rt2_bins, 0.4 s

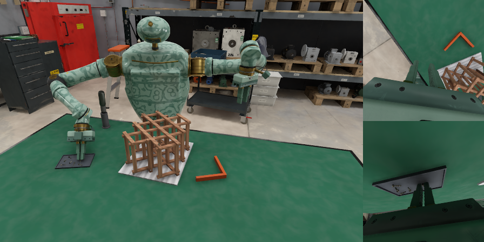R 536 -320 19, 61 5 -79, -8 100 0, 6. L 440 419 274, 0 0 -100, 56 -83 0, 26. Base. Camera 1320 127 628, -88 2 -47, 1 100 2

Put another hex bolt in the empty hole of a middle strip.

0 129 129 136 128 128 128 255 128 128 128 128 128 128 194 128 128 128
